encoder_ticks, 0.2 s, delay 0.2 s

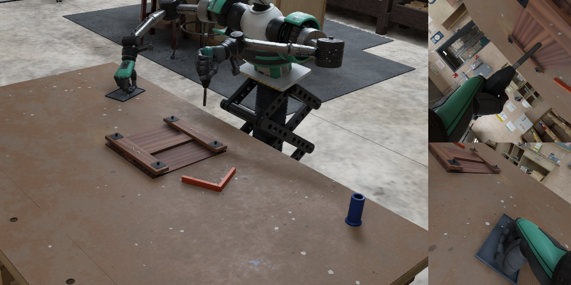R joints 85 75 -85 103 96 -41 -2, 544 -272 756, -11 20 -97, 90 44 -1, 0, tips 18 40 104, 19 54 106, 7 44 64, -10 42 57, -22 41 52. L joints 124 63 -104 130 20 -75 -6, 598 246 1021, 69 71 -10, -68 70 21, 0, tips 36 -65 102, 20 -36 73, 5 -36 73, -9 -31 71, -22 -29 69. Torso joints 144. Base. Camera 1787 1589 1714, -60 -65 -47, -75 66 5
3020,2904,1084,3217,3146,1580,2031,0,18,40,104,19,54,106,7,44,64,-10,42,57,-22,41,52,3461,2760,859,3532,2275,1193,1980,0,36,-65,102,20,-36,73,5,-36,73,-9,-31,71,-22,-29,69,144,0,0,2048

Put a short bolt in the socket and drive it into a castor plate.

3024,2907,1089,3222,3146,1570,2035,0,18,41,104,19,53,106,7,44,64,-10,42,57,-21,41,53,3455,2749,875,3515,2318,1239,1976,0,33,-74,96,20,-44,51,5,-43,51,-9,-40,47,-23,-40,44,144,0,0,2048
